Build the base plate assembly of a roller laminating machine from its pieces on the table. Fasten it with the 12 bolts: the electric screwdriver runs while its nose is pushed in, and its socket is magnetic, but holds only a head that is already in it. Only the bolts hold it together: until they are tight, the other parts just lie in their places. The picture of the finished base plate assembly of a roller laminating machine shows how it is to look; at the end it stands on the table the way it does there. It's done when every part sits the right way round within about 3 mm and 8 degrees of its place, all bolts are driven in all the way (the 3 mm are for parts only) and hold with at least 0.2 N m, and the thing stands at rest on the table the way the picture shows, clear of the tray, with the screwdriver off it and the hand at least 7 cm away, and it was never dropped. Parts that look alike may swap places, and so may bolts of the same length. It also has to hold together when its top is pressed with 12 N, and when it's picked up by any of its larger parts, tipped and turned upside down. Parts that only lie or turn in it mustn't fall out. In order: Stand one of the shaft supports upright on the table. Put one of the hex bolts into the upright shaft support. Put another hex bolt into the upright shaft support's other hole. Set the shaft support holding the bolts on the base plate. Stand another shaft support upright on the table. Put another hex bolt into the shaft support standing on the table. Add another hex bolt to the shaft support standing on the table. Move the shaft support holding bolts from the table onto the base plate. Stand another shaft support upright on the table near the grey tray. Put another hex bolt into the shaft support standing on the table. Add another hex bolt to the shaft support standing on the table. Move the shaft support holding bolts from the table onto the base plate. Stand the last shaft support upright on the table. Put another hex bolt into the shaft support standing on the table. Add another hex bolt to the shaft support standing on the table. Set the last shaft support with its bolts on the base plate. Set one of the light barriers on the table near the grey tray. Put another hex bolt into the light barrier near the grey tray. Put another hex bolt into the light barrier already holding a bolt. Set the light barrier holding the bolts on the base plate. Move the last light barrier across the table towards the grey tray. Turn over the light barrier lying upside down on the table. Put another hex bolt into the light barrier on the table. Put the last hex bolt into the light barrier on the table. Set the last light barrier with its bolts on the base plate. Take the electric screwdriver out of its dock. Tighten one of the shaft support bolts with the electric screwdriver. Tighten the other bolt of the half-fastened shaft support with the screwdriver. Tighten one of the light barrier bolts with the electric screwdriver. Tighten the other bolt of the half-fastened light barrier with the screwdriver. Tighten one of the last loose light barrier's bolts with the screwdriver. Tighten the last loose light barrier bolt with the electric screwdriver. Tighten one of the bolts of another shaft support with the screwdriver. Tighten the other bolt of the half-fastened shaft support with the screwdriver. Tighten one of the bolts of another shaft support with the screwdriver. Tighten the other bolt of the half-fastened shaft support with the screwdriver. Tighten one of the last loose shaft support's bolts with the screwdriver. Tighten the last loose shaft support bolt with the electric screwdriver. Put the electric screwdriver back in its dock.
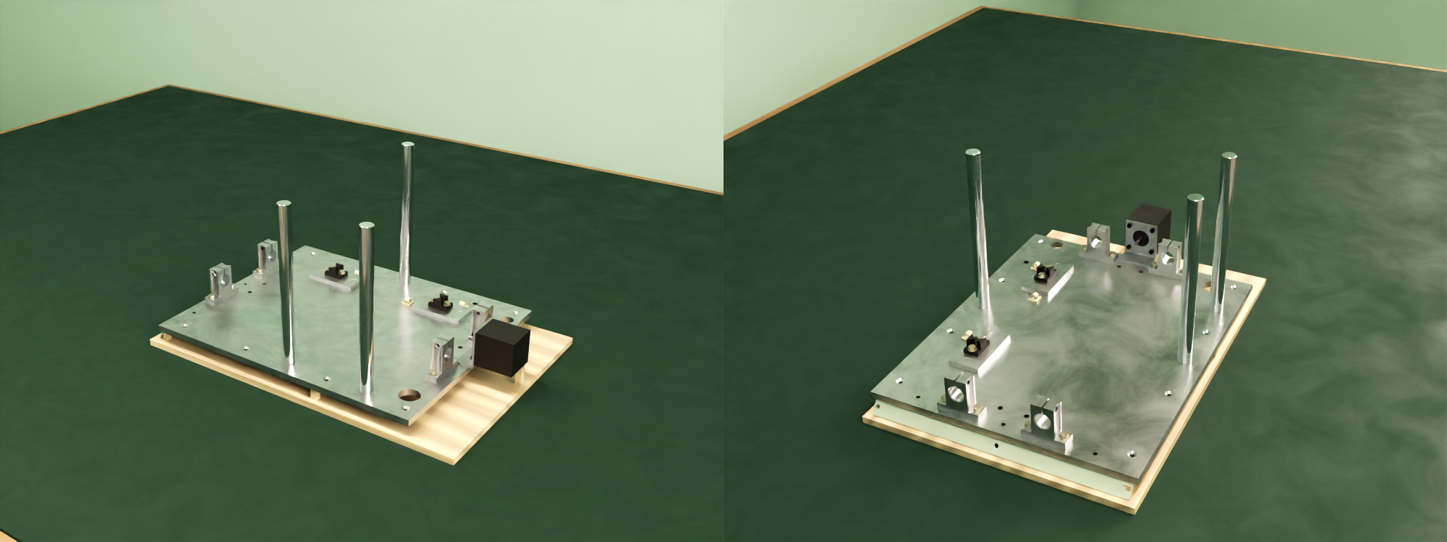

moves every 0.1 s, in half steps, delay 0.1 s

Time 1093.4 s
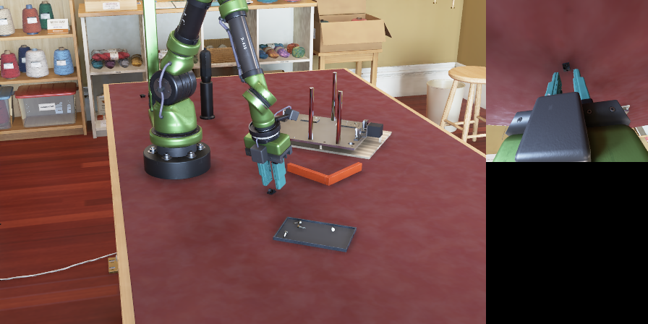C522 R519650589516596521420500560026e483531612

R531460494509524492500
R548458495513536487500
R562460494515546484500
R570462490518552481500
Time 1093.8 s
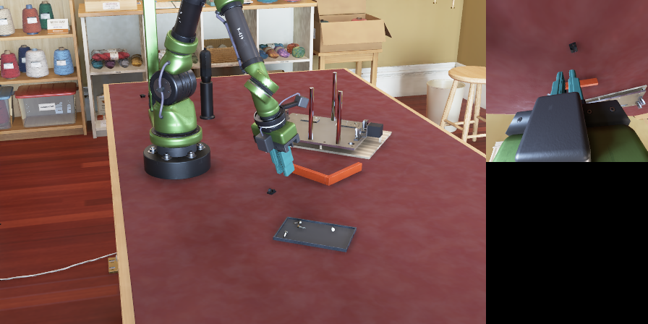C522 R531640587533592524441500581011e480529614

R573464487522556479500
R572466484523556478500
R570470480523556478500
R569474476526556477500
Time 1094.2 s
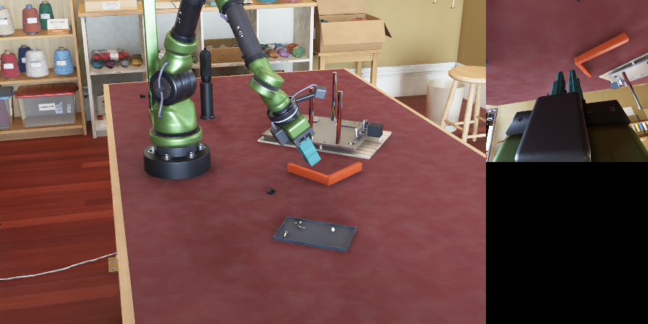C522 R546634584555581520479490597011e480529613

R564476469528554479500
R559476466528554479500
R553478461528554479500
R549480455528554479500
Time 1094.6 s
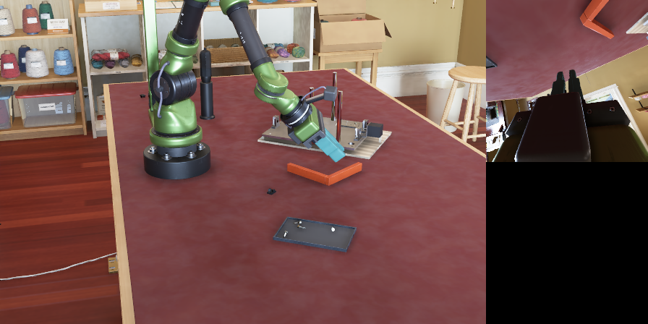C522 R557629577571569511511473596011e483531610

R543480450528554479500
R539482449529554477500
R531484446529554477500
R524488442529554477500
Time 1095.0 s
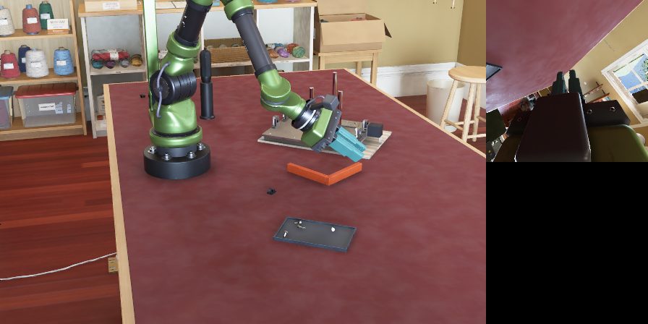C522 R566625565583555491543447573011e486533606

R518490440529552477500
R514490439529552477500
R507490434529554477500
R502492434529554477500
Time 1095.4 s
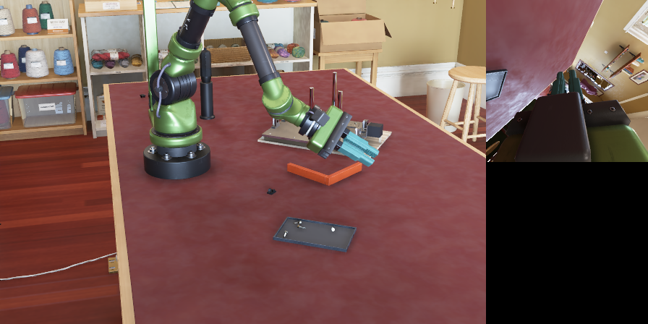C522 R569624553584546472554428545011e489535604

R493492435527552476500
R487494437527552476500
R480498440527552473500
R476500441527552473500
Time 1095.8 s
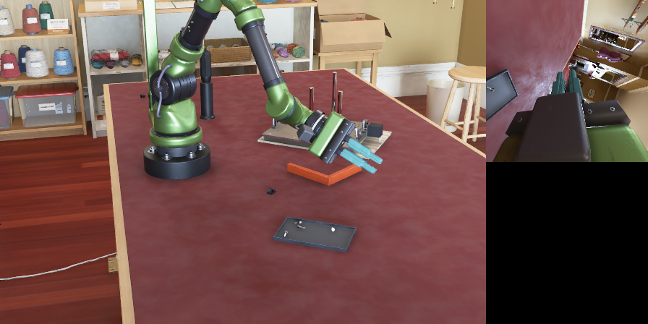C522 R566623538575539447547412503011e492537603

R470502445527552473500e508508494
R465502448527554473500
R459504449526554472500
R458504453524552471500
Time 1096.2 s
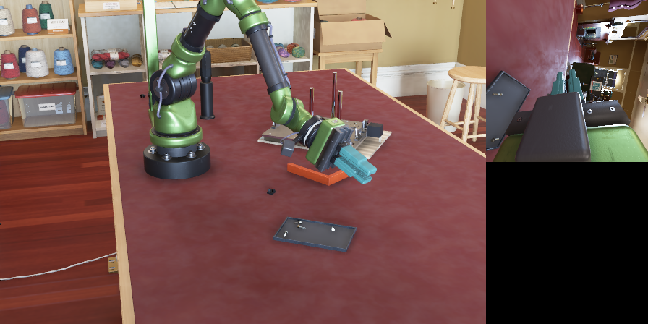C522 R559623529561538430527407474011e494538602

R456506459524552471500
R454508468524552471500
R450510472522552469500
R449510474521550468500
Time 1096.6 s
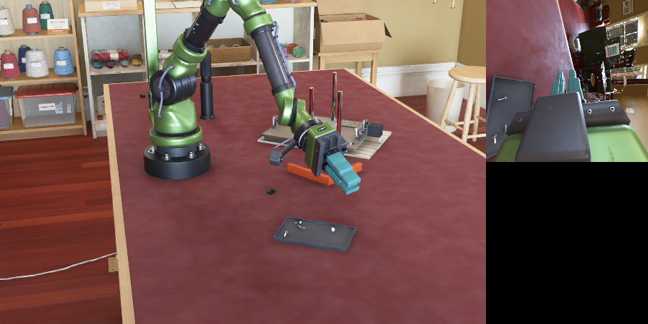C522 R548625520537540416487413452011e496539603

R450512480522550466500e503502500
R452514486522552466500
R451516494519552467500
R452516499519552467500
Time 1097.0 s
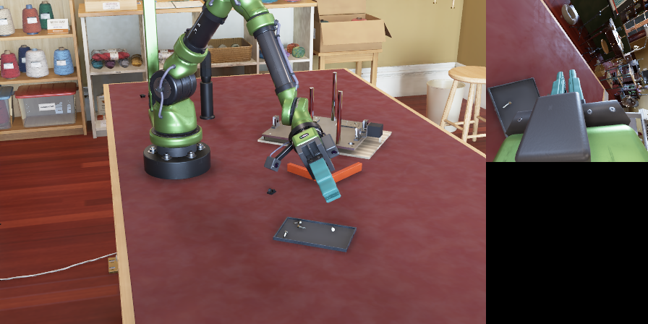C522 R539628518518546413453426451011e497540604

R453516503519552467500
R460518508518550465500e497498497
R462522515518550465500
R464522519518552463500
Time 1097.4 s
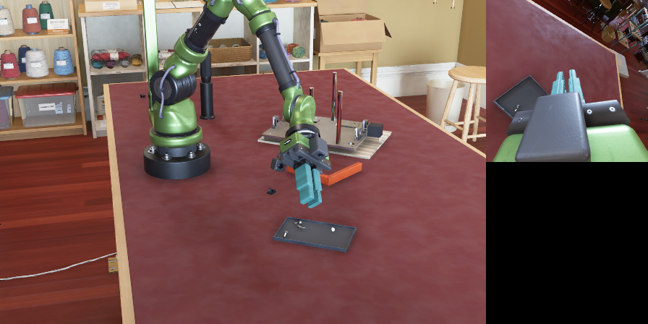C522 R530631519499556417421449467011e497540604

R468524523516552464500
R471528523516550464500
R477534528516550464500
R481536533516552464500
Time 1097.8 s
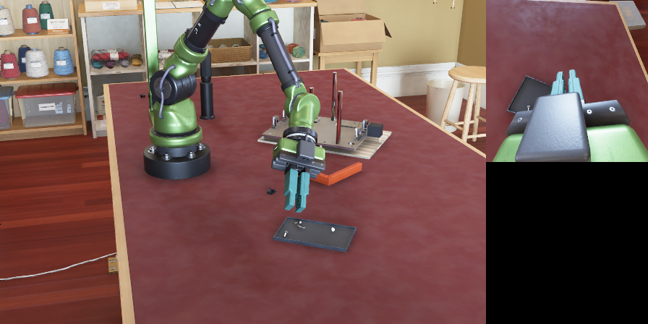C522 R524637524486567427403475496011e497540604

R487538535515550469500
R491538534514544470500
R493532528510536475500
R494526521507526482500
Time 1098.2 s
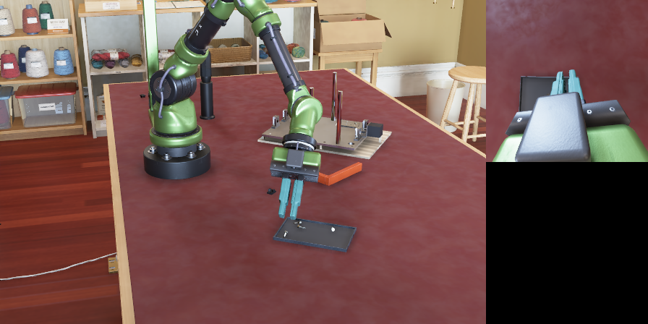C522 R521645532480578441404498529011e498541602

R497518513505514491500
R498510506504506495500
hold
hold
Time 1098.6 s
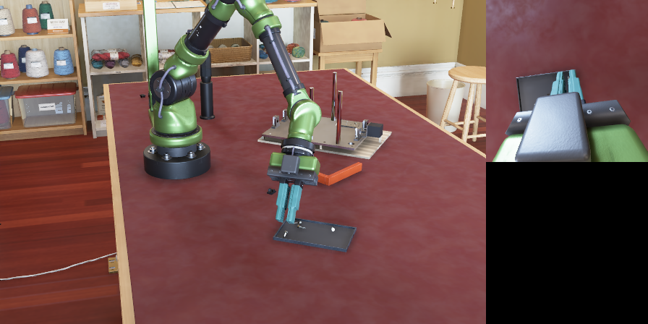C522 R521647533480580444406500533011e498541601

hold
hold
hold
hold
hold
R500502500
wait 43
R500500500497500503500
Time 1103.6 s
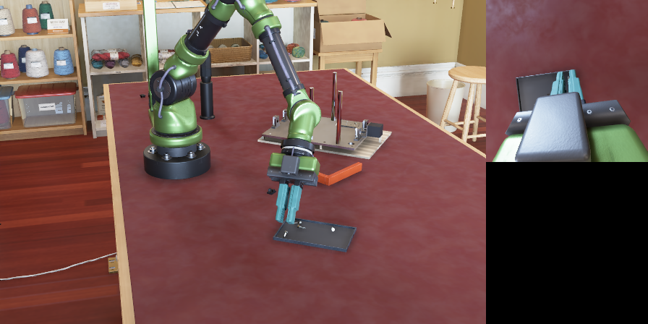C522 R521648533480580444406500533011e499542601

R500504500492500506500
R500508500484498513500
R502510501475496521500
R503512503474494523500
